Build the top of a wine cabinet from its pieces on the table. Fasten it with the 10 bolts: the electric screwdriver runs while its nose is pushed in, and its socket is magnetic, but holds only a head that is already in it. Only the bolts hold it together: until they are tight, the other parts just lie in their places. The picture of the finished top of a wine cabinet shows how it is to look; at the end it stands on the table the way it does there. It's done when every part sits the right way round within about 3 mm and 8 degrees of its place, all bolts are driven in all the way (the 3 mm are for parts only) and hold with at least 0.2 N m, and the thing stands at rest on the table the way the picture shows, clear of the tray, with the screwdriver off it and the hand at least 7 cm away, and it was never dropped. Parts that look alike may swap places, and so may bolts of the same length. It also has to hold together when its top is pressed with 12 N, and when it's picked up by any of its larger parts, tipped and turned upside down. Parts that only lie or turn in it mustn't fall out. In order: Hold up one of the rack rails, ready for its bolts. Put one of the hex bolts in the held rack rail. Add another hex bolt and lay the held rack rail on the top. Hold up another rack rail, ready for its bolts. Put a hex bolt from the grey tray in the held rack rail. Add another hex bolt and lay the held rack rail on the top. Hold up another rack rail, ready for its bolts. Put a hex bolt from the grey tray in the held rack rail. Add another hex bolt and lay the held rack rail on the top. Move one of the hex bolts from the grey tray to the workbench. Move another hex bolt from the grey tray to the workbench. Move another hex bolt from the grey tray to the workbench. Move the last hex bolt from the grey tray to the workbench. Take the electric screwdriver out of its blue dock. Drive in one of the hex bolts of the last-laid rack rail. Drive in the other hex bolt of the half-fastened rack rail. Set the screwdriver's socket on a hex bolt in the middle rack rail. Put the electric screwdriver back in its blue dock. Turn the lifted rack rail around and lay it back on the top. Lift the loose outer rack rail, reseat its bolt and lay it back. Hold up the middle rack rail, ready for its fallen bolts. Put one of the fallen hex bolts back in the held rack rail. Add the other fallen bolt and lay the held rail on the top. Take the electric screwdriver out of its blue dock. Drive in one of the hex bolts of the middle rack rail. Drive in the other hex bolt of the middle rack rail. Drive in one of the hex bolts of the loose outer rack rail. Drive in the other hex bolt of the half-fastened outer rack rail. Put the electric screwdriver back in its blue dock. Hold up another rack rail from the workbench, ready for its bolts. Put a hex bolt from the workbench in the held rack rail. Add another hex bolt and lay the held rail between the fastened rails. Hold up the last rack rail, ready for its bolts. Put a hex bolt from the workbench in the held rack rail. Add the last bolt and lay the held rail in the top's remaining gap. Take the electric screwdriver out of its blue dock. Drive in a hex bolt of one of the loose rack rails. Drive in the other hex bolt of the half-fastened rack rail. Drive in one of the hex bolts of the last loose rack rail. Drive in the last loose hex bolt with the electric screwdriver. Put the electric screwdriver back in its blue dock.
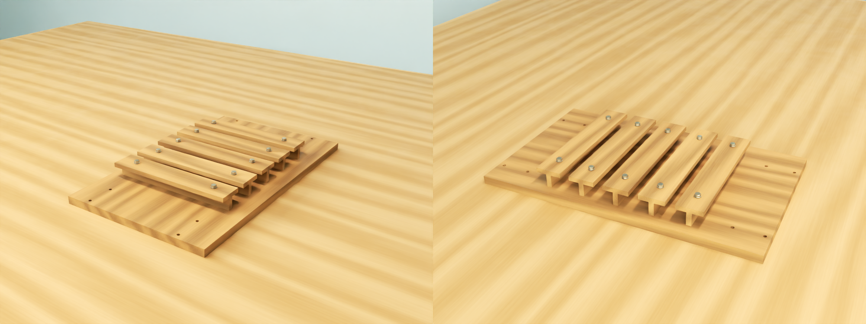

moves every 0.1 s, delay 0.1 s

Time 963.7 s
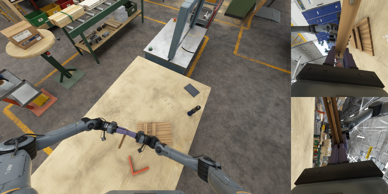C564 R461688273408479532505411455006e577646223 L463687273596520479492588546028e373605245 E500564

hold
hold
hold
hold
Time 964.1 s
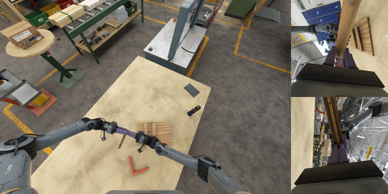C564 R461688273408479532505411455006e577646223 L463687273596520479492588546028e373605245 E500564

hold
hold
hold
hold
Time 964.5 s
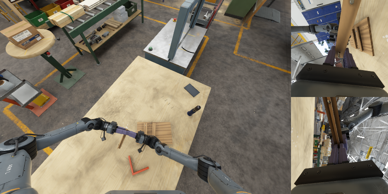C564 R461688273408479532505411455006e577646223 L463687273596520479492588546028e373605245 E500564

hold
hold
hold
hold
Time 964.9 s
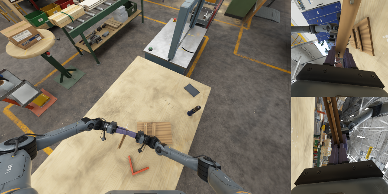C564 R461688273408479532505411455006e577646223 L463687273596520479492588546028e373605245 E500564

hold
hold
hold
hold
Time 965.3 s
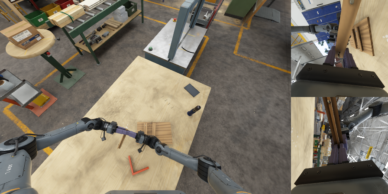C564 R461688273408479532505411455006e577646223 L463687273596520479492588546028e373605245 E500564

hold
hold
hold
hold
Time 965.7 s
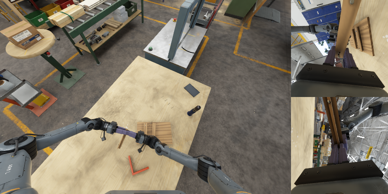C564 R461688273408479532505411455006e577646223 L463687273596520479492588546028e373605245 E500564

hold
hold
hold
hold
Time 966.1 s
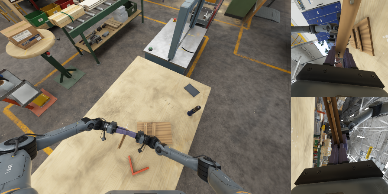C564 R461688273408479532505411455006e577646223 L463687273596520479492588546028e373605245 E500564

hold
hold
hold
hold
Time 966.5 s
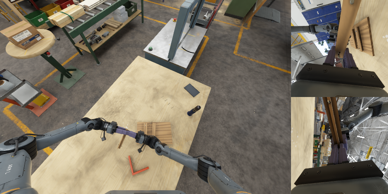C564 R461688273408479532505411455006e577646223 L463687273596520479492588546028e373605245 E500564

hold
hold
hold
hold
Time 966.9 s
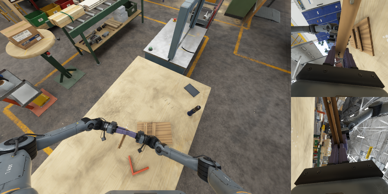C564 R461688273408479532505411455006e577646223 L463687273596520479492588546028e373605245 E500564

hold
hold
hold
hold
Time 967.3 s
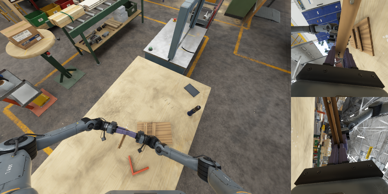C564 R461688273408479532505411455006e577646223 L463687273596520479492588546028e373605245 E500564

hold
hold
hold
hold
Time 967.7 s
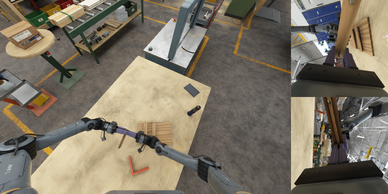C564 R461688273408479532505411455006e577646223 L463687273596520479492588546028e373605245 E500564

hold
hold
hold
hold
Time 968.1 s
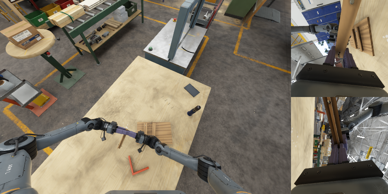C564 R461688273408479532505411455006e577646223 L463687273596520479492588546028e373606245 E500564

hold
hold
hold
hold
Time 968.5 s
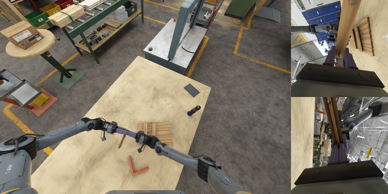C564 R461688273408479532505411455006e577646223 L463687273596520479492588546028e373606245 E500564

hold
hold
hold
hold
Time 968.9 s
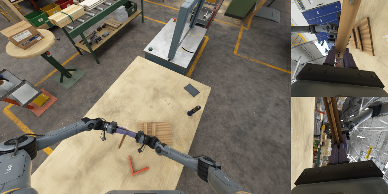C564 R461688273408479532505411455006e577646223 L463687273596520479492588546028e373606245 E500564

hold
hold
hold
R493496503500501501500
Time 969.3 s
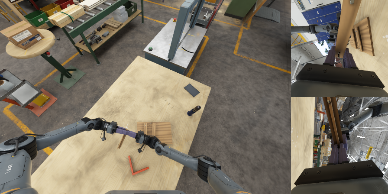C564 R461688273408479532505411455006e577646223 L463687273596520479492588546028e373606245 E500564

hold
R492496503500501501500
R492496503500502501500
hold
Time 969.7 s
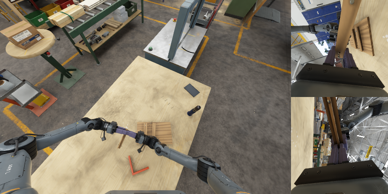C564 R461688273409478534505411455005e576646222 L463687273596520479492588546028e373605245 E500564

R492496502500501501500
hold
hold
hold
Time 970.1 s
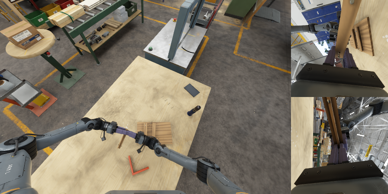C564 R461688273409477535505411455005e576646221 L463687273596520479492588546028e373605245 E500564

hold
hold
hold
hold
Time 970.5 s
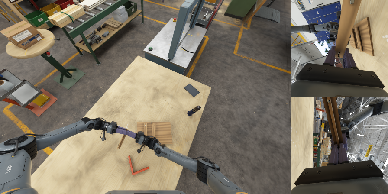C564 R461688273409477535505411455005e576646221 L463687273596520479492588546028e373605245 E500564

hold
hold
hold
hold
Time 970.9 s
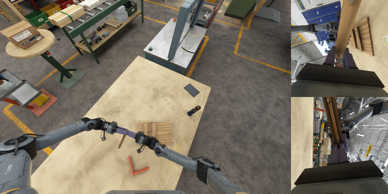C564 R461688273409477535505411455005e576646221 L463687273596520479492588546028e373605245 E500564

hold
hold
hold
hold
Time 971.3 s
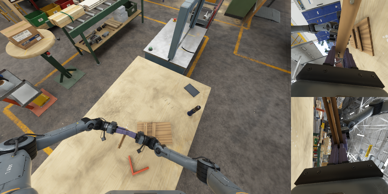C564 R461688273409477535505411455005e576646221 L463687273596520479492588546028e373605245 E500564

hold
hold
hold
hold
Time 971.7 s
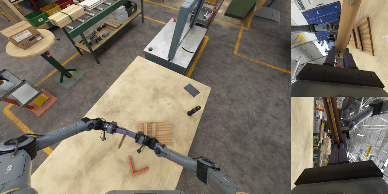C564 R461688273409477535505411455005e576646221 L463687273596520479492588546028e373605245 E500564

hold
hold
hold
hold
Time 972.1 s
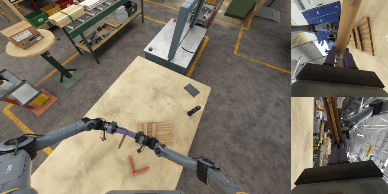C564 R461688273409477535505411455005e576646221 L463687273596520479492588546028e373605245 E500564

hold
hold
hold
hold
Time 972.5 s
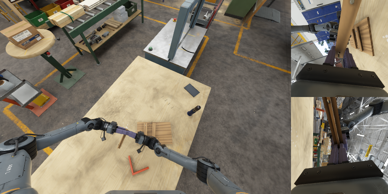C564 R461688273409477535505411455005e576646221 L463687273596520479492588546028e373605245 E500564

hold
hold
hold
hold
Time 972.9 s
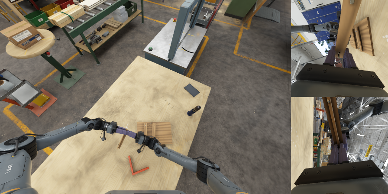C564 R461688273409477535505411455005e576646221 L463687273596520479492588546028e373605245 E500564

hold
hold
hold
hold
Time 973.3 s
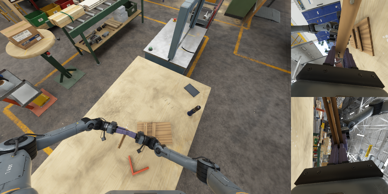C564 R461688273409477535505411455005e576646221 L463687273596520479492588546028e373605245 E500564

hold
hold
hold
hold
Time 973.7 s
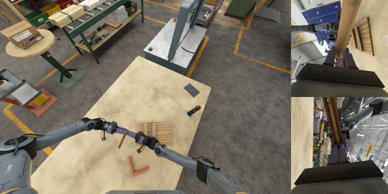C564 R461688273409477535505411455005e576646221 L463687273596520479492588546028e373605245 E500564

hold
hold
hold
hold
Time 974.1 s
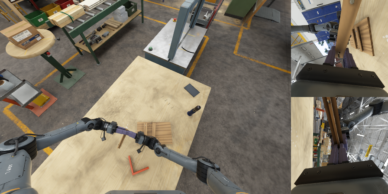C564 R461688273409477535505411455005e576646221 L463687273596520479492588546028e373605245 E500564

hold
hold
hold
hold
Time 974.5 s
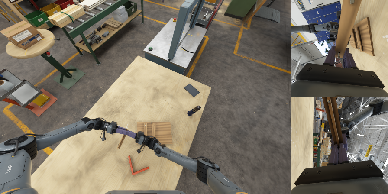C564 R461688273409477535505411455005e576646221 L463687273596520479492588546028e373606245 E500564

hold
hold
hold
hold
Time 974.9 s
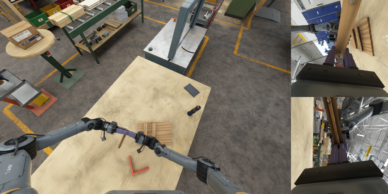C564 R461688273409477535505411455005e576646221 L463687273596520479492588546028e373606245 E500564

hold
hold
hold
hold
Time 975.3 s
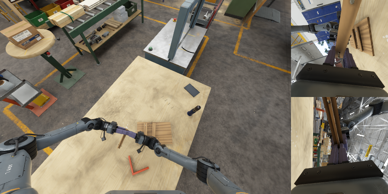C564 R461688273409477535505411455005e576646221 L463687273596520479492588546028e373606245 E500564

hold
hold
hold
hold
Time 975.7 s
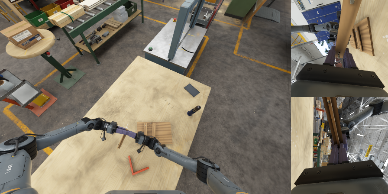C564 R461688273409477535505411455005e576646221 L463687273596520479492588546028e373606245 E500564

hold
hold
hold
hold
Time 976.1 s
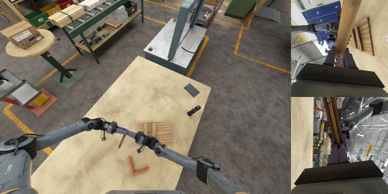C564 R461688273409477535505411455005e576646221 L463687273596520479492588546028e373606245 E500564

hold
hold
hold
hold
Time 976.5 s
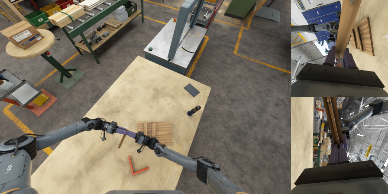C564 R461688273409477535505411455005e576646221 L463687273596520479492588546028e373606245 E500564

hold
hold
hold
hold
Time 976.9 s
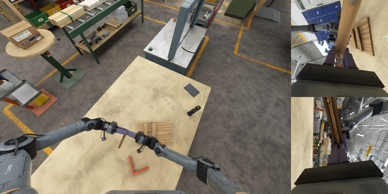C564 R461688273409477535505411455005e576646221 L463687273596520479492588546028e373606245 E500564

hold
hold
hold
hold
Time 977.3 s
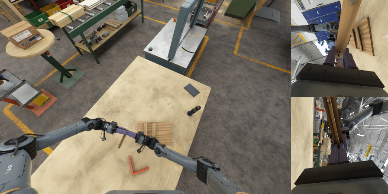C564 R461688273409477535505411455005e576646221 L463687273596520479492588546028e373606245 E500564

hold
hold
hold
hold
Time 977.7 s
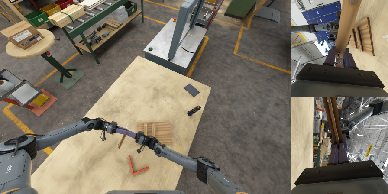C564 R461688273409477535505411455005e576646221 L463687273596520479492588546028e373606245 E500564

hold
hold
hold
hold
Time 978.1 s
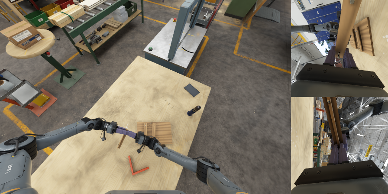C564 R461688273409477535505411455005e576646221 L463687273596520479492588546028e373606245 E500564

hold
hold
hold
hold
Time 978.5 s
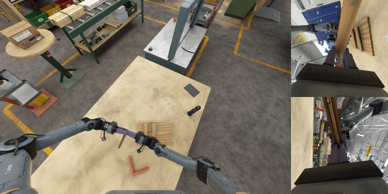C564 R461688273409477535505411455005e576646221 L463687273596520479492588546028e373606245 E500564

hold
hold
hold
hold
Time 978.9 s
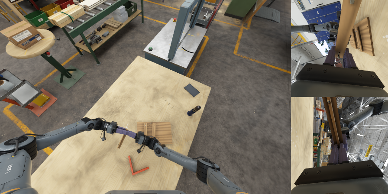C564 R461688273409477535505411455005e576646221 L464687273596520479492588546028e373606245 E500564

hold
hold
hold
hold
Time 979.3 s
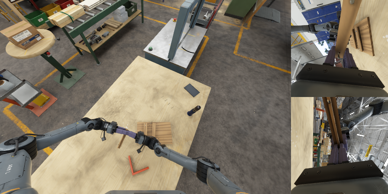C564 R461688273409477535505411455005e576646221 L464687273596520479492588546028e373606245 E500564

hold
hold
hold
hold
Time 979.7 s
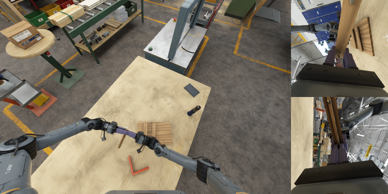C564 R461688273409477535505411455005e576646221 L464687273596520479492588546028e373606245 E500564

hold
hold
hold
hold
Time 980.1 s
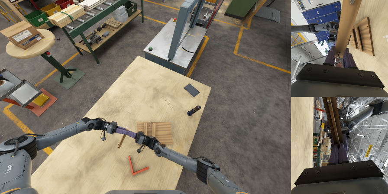C564 R461688273409477535505411455005e576646221 L464687273596520479492588546028e373606245 E500564

hold
hold
hold
hold
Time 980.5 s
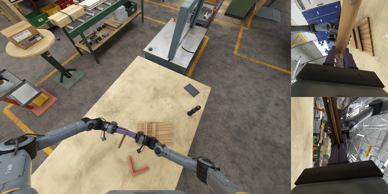C564 R461688273409477535505411455005e576646221 L464687273596520479492588546028e373606245 E500564

hold
hold
hold
hold
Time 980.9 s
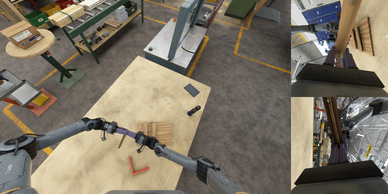C564 R461688273409477535505411455005e576646221 L464687273596520479492588546028e373606245 E500564

hold
hold
hold
hold
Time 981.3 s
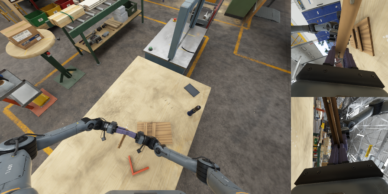C564 R461688273409477535505411455005e576646221 L464687273596520479492588546028e373606245 E500564

hold
hold
hold
hold
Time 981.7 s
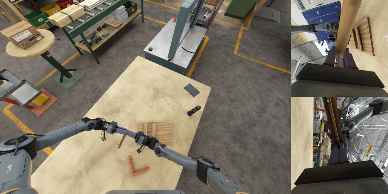C564 R461688273409477535505411455005e576646221 L464687273596520479492588546028e373606245 E500564

hold
hold
R493496503
hold
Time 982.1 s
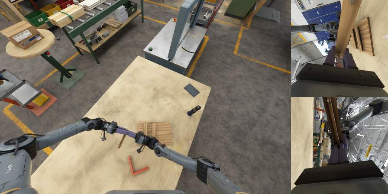C564 R461688273409477535505411455005e576646221 L464687273596520479492588546028e373606245 E500564

R492495503
hold
R492496503
hold
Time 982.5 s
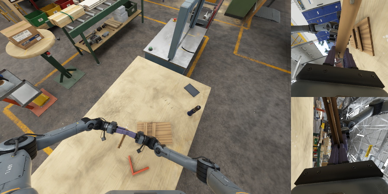C564 R460688273409477535505411455005e576646221 L463687273596520479492588546028e373605245 E500564

hold
hold
hold
hold
